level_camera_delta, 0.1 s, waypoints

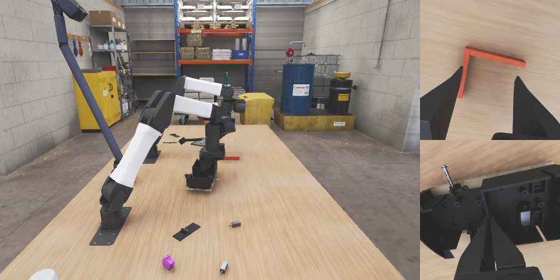R -35 438 1008, 0 100 0, 17 0 99, 2. L 24 393 1306, -8 100 0, -3 -1 100, 75. Camera 498, 0 30 96, 100 1 0

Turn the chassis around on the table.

R490492497500481499498 L500500500
